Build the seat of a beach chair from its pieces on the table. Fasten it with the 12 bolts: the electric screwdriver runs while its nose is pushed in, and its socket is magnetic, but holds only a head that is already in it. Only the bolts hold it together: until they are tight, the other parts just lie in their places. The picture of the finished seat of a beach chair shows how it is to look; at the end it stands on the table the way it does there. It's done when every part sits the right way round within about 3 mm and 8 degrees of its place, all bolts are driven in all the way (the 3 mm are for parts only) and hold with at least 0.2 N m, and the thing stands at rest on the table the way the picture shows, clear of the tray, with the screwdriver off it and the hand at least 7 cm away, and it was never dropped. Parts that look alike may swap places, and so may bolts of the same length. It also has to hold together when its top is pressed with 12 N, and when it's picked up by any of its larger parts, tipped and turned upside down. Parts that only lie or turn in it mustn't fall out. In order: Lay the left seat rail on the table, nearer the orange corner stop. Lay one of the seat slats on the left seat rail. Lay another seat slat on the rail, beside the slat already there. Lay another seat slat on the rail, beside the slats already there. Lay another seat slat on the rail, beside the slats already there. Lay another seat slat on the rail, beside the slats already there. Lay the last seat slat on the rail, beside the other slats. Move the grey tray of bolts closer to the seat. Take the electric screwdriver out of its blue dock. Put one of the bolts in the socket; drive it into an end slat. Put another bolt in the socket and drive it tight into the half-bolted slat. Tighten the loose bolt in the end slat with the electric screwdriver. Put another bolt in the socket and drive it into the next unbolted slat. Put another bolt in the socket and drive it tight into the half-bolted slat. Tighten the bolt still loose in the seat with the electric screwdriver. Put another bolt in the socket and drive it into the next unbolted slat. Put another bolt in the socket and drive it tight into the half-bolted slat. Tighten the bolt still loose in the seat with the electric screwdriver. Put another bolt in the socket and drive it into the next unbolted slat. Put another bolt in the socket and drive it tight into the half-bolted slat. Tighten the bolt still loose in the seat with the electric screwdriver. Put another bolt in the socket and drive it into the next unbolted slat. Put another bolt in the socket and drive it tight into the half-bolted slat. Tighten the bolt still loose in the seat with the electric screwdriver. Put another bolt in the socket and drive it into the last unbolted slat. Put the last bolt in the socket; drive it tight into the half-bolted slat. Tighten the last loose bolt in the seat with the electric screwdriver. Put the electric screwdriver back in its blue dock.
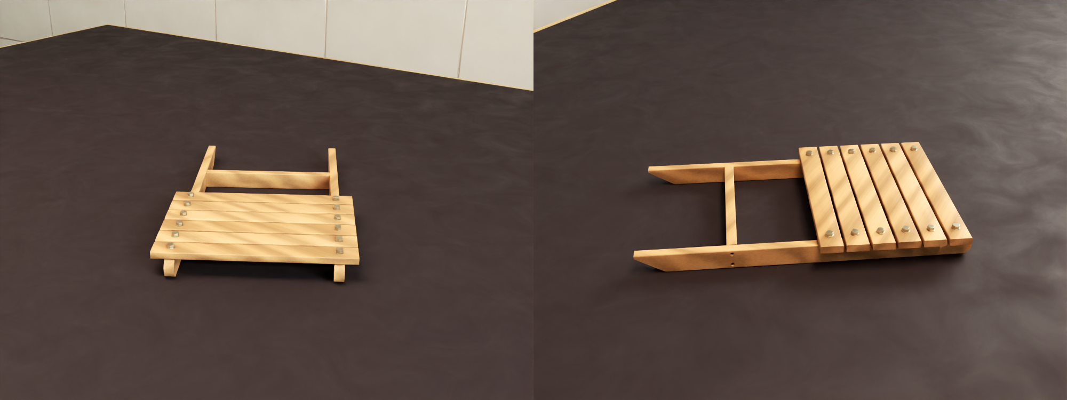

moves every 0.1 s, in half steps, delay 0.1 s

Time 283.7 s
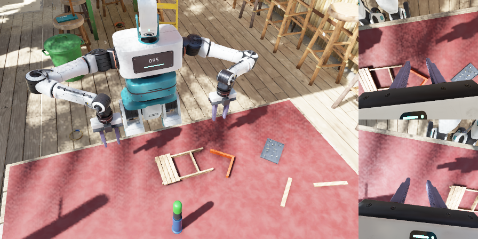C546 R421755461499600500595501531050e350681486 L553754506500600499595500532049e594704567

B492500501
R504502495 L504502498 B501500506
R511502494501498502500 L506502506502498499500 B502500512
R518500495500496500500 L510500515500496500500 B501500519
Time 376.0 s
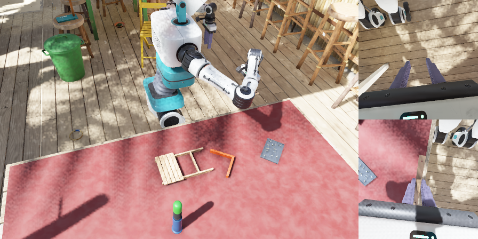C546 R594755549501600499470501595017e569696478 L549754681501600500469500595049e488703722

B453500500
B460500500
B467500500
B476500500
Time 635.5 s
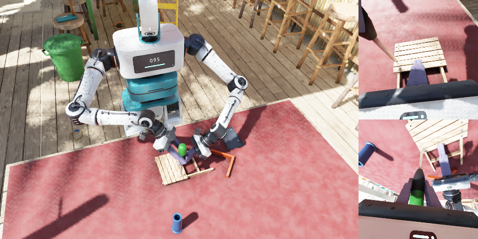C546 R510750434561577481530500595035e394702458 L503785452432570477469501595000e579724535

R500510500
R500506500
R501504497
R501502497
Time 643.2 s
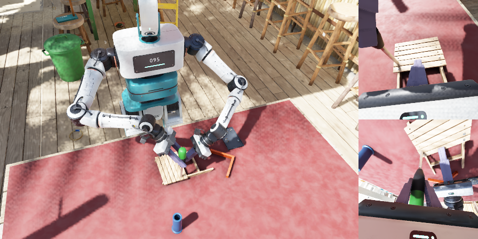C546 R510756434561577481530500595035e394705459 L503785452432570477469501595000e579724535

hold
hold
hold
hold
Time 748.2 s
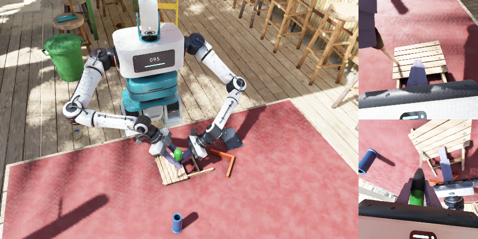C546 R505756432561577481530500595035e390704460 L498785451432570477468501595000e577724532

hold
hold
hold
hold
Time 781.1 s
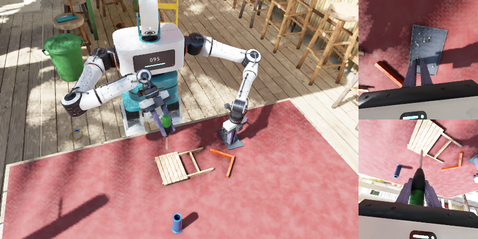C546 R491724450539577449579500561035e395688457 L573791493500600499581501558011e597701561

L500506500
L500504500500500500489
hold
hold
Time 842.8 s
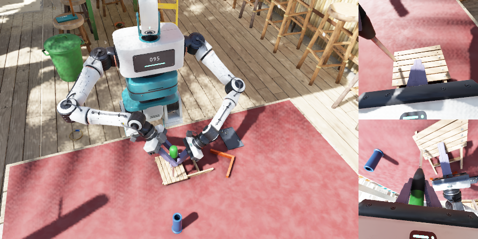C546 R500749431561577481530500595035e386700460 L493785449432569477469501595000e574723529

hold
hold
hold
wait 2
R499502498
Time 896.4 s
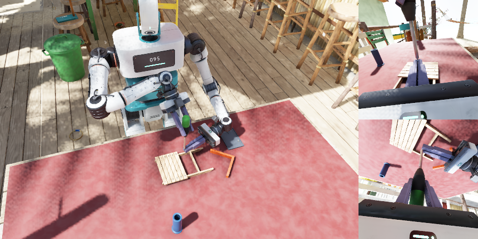C546 R512732457540576449579500561035e418691457 L509769461417514446445499583002e549757571

R503498505498472501500 L500500500500520500500
R505498504500468500500 L500500500499524498500
R505498504501468502500 L501500502499524498500
R503498505500468500500 L501502502500524500500
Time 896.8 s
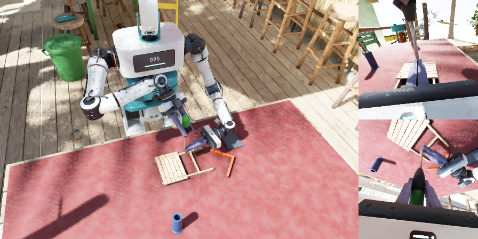C546 R513732458549576458565500576035e411692456 L509769461411514457457500590001e552756563

R503498505500468500500 L500502500500524500500
R502496504500468500500 L498500501502524499500
R501496506501468502500 L500500500501524497500
R501498506500468500500 L500500500499524498500
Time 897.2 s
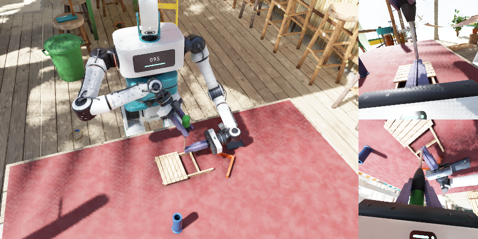C546 R514732459558576471544500590035e403693456 L509769461404514475474500597001e555752551

R501498506500466500500 L500502500500524500500
R501498506500468500500 L500500500500524500500
R500496504500474500500 L500500500499522498500
R500498504500484500500 L500500500499518498500
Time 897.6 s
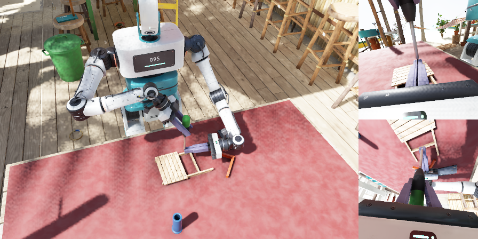C546 R514732461563576486521500598035e398693457 L509769461401514493493500600002e556746537

R499498503500492500500 L500500500502512499500
hold
hold
L500500500499500498500
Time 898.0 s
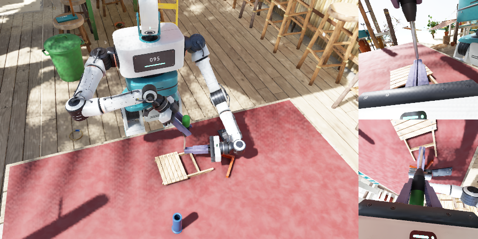C546 R514732461564576491513500599035e397694457 L509769461401514503503499600001e555741529

hold
hold
hold
hold
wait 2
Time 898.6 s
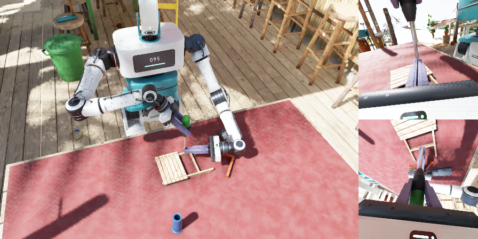C546 R514732461564576491513500599035e397694457 L509769461401515503503500600001e555741530

L500500500500500500514
L500500500500500500513
hold
hold
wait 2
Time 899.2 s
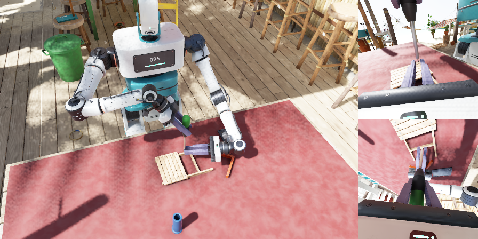C546 R514732461564576491513500599035e397694457 L509769461401515503503500600014e555741530

R498498501
R491498500
R478500501500502500500e477494504
R457504501500508500500
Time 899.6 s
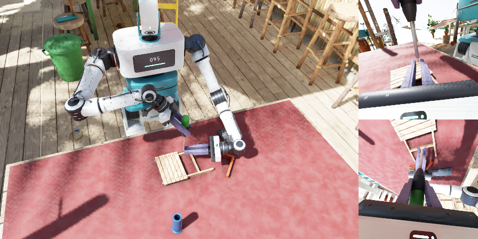C546 R513732461564576491513500599035e396694457 L509769461401515503503500600014e555741530

R439510502500514500500
R426520502500518500500 L497502499501500497500
R421528502501520502500 L494504497501498493496
R425540505501516502500 L481512490503492480500
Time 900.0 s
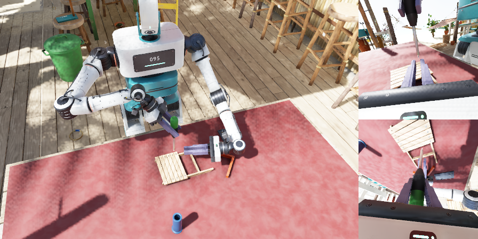C546 R499735461563576484525500597035e384695460 L509769460401516503502499600014e555741529

R434548504 L466520480506486465494
R450548505500502500500 L453528469507478450500
R467540502 L446534464508472443486
R483528502501500502500 L447534463504470445500
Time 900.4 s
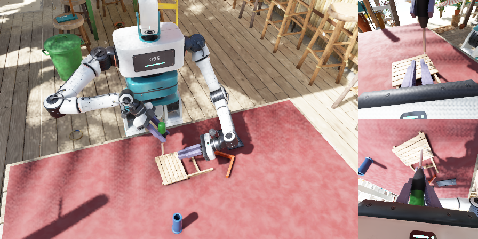C546 R486746462562576480530500595035e370699467 L500774455411545492489495599014e556744535

R494516501 L453532464502472453500
R500506500 L461532471499478469500
L469534481499486482500
L479534491
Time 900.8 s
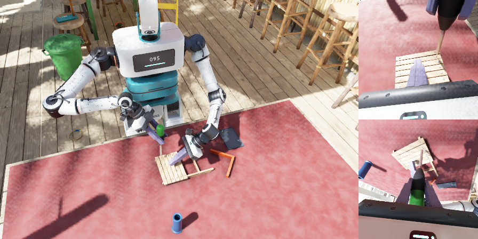C546 R485749462561577481530500595035e368701468 L491781448432570479470500595000e554745535

L489528497
L497522504
L500516504
L503520505
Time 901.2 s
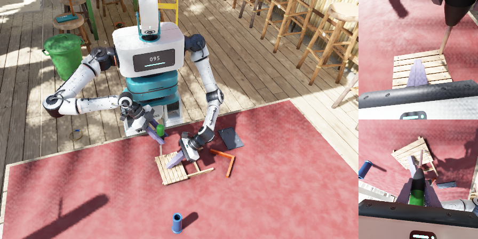C546 R485749462561577481530500595035e368701468 L488785447433570477469501595000e551746535

L503522505
L504522507
hold
hold
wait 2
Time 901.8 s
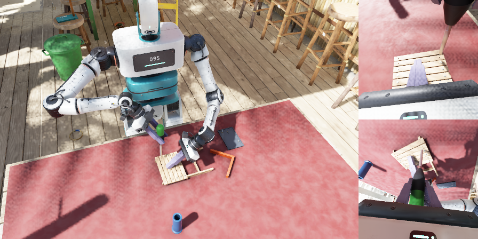C546 R485749462561577481530500595035e368701468 L488785447432569477469501595000e551747536

hold
hold
hold
hold
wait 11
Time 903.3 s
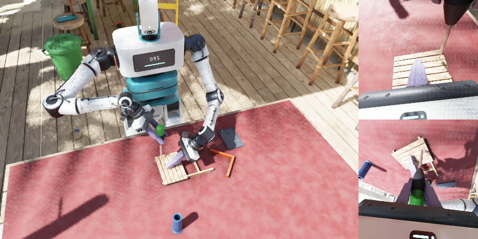C546 R485749462561577481530500595035e368701468 L488785447432569477469501595000e551747536

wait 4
R500502500
R500506500
R500510500e497500499
R502512499
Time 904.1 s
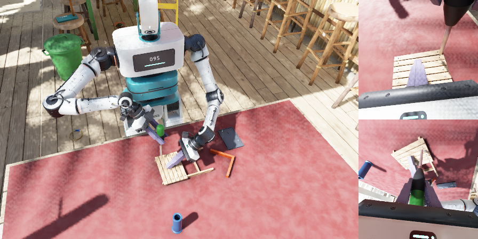C546 R485749462561577480530500595035e368701468 L488785447432569477469501595000e551747536

R501508497
R500504500
R500502500
R499502498
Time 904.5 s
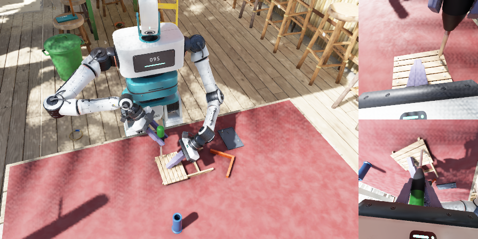C546 R485751462561577481530500595035e368701468 L488785447432569477469501595000e551748536

R499504498
hold
hold
hold
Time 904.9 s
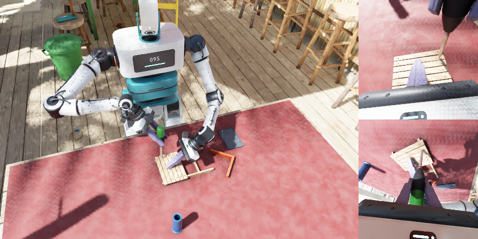C546 R485752462561577481530500595035e368702468 L488785447432569477469501595000e551748536

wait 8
R499502498
R499504498
R499504498
R500504500
hold
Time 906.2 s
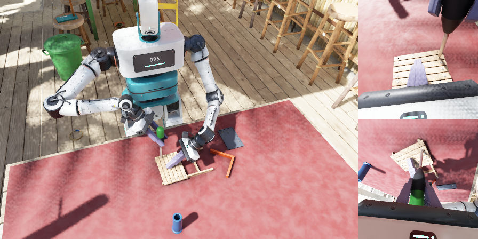C546 R485753462561577481530500595035e368702468 L488785447432569477469501595000e551748536

R500502500
R500502500
R499502498
hold
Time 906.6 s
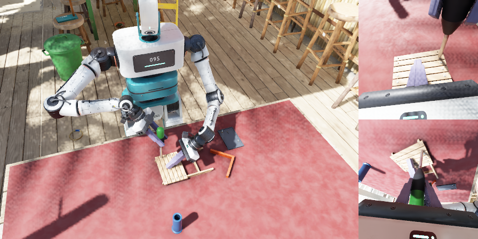C546 R485754462561577480530500595035e368703468 L488785447432569477469501595000e551748536

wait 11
R500502500
R500504500
R500506500
R499508498
hold
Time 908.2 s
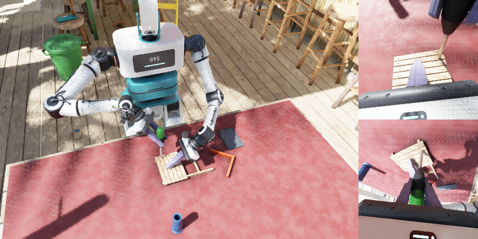C546 R485754462561577480530500595035e368703469 L488785447432569477469501595000e551748536

R501508497
hold
R500508500
R499508498
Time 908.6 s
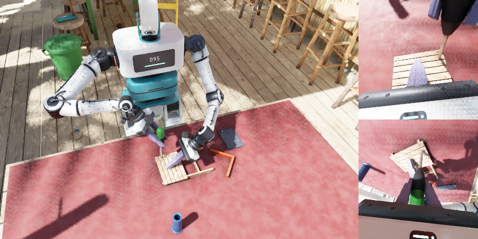C546 R485754462561577481530500595035e368703469 L488785447432569477469501595000e551748536

R499510498
hold
R501510497
hold
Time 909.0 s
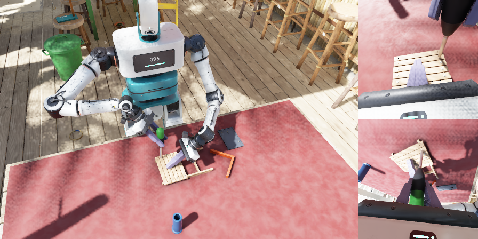C546 R485754462561577480530500595035e368703469 L488785447432569477469501595000e551748536

hold
hold
hold
hold
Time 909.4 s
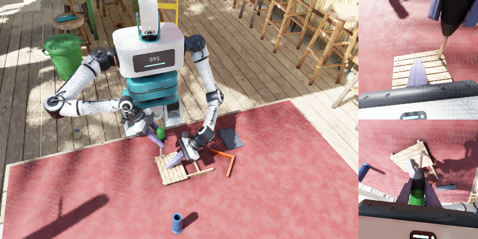C546 R485755462561577481530500595035e368703469 L488785447432569477469501595000e551748536

hold
hold
hold
hold
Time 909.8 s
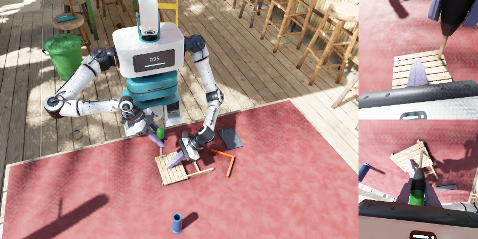C546 R485755462561577481530500595035e368703469 L488785447432569477469501595000e551748536

hold
R499504498
R499502498
R499502498
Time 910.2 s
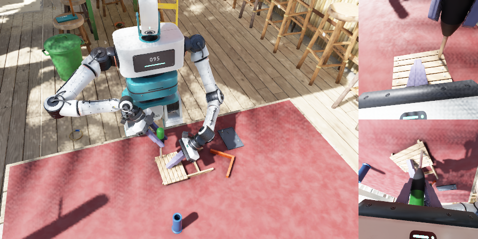C546 R485755462561577481530500595035e368703469 L488785447432569477469501595000e551748536

R499502498
R501502497
hold
hold
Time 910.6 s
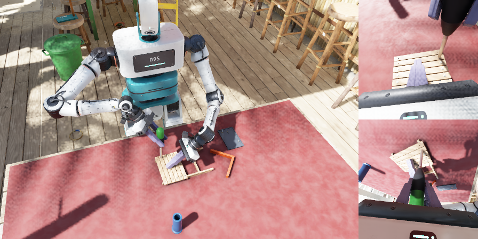C546 R485754462561577481530500595035e368703469 L488785447432569477469501595000e551748536

hold
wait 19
R500498500
R500490500
R500474500
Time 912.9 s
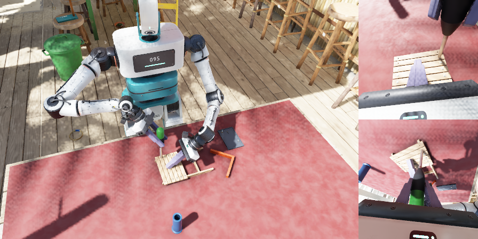C546 R485754462561577481530500595035e368703469 L488785447432569477469501595000e551748536

R502454499
R503446494500506500500 L503520505
R508440489501514502500e518470483 L503518505
R511442483502524504500 L502508504e502498499
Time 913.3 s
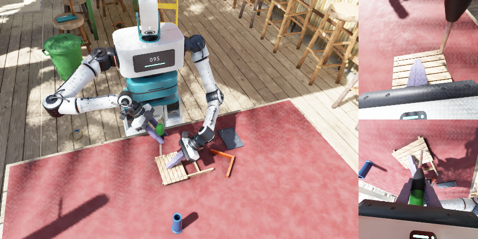C546 R485746462561577479532500595035e368699467 L488785447432569477469501595000e551748536

R514448476502534504500e551474468 L502494504503500496500
R517454472501540502500 L506478503500502496500
R517450468500544500500 L513460507497504495500
R514450472498544496500 L535466522493512488500
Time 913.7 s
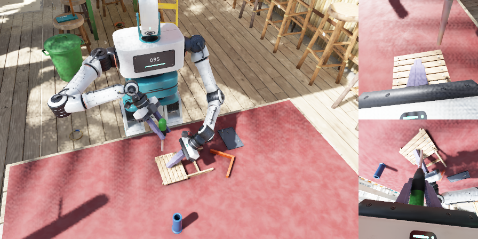C546 R488735457552579467554500584035e379693461 L489783448433571477469501595000e552747535

R513454474495540496500 L556480535488520482500
R511464478496532497500 L573494549485528476500
R507476487499522498500 L581504556483532473514
R503486494499512498500 L586506557485534472507
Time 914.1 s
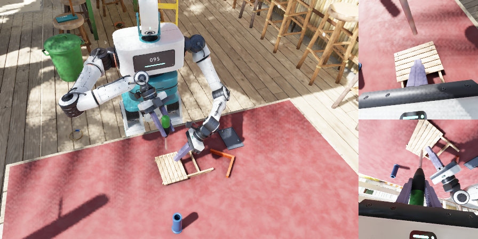C546 R491725451541577451576500565035e393689457 L500778455441578480483513598000e561744539

L586506557486536471500
L587504555487536473500
L585506556488536475494
L586504557490538474500
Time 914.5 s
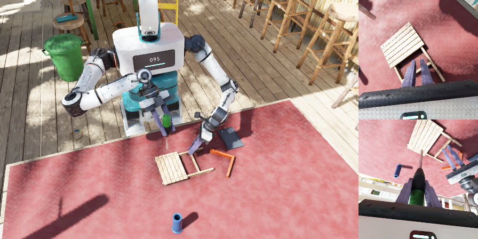C546 R491723450539576449580499560035e395688457 L518779468454587484513525596014e573738548

L586504557492538473500
L587504555494538473500
L587504555495538475503
L588502556496540477500
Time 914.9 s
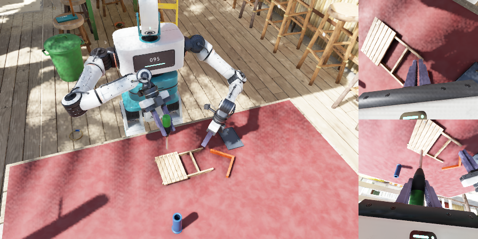C546 R491723450539576449580499561035e395688457 L537780481469594489545525586006e583730558

L588500556498540476500
L587500555500540475500
L585502556501542477503
L583504555502540478500
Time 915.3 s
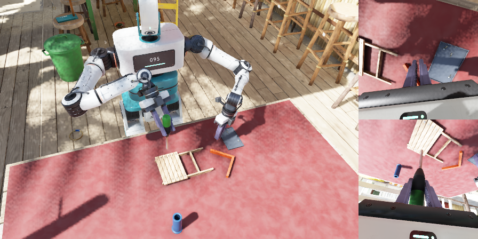C546 R491723450539576449580499561035e395688457 L556780494484599494573516567008e590720569

L581508551505536479500
L561518540505528484500
L536530524501518490500
L517530511502508495500
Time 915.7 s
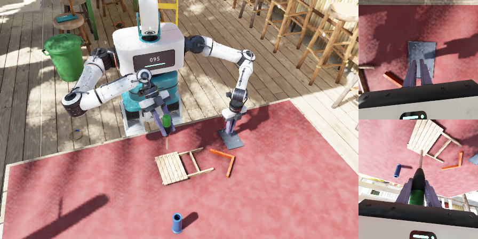C546 R491723450539576449580499561035e395688457 L572782505498600499589503545011e594711578

L508524502
L502514499
hold
hold
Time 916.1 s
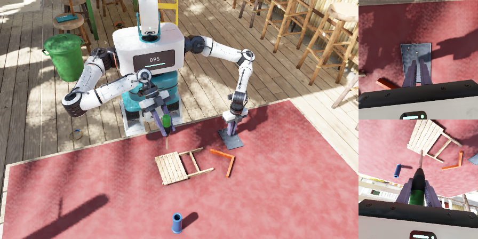C546 R491724450539577449580499561035e395688457 L575788506500600500591500542011e594712579

hold
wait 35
L497504506500502500500
L495506512500504500500
L494508515500506500500
